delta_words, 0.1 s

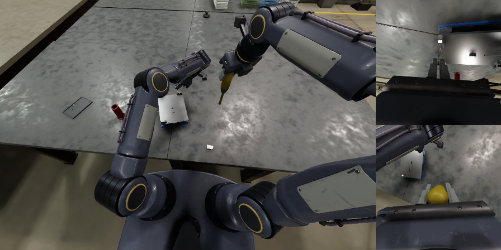R 146 351 424, -16 91 37, 92 0 38, 34. L -62 587 613, -56 82 9, -5 7 -100, 6. Base. Camera 691, 0 86 51, 100 0 0

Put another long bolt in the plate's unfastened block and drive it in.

R up 1 close 34 L right 25 down 6 away 1 tipnear 2 cw 9 tipleft 4 close 6
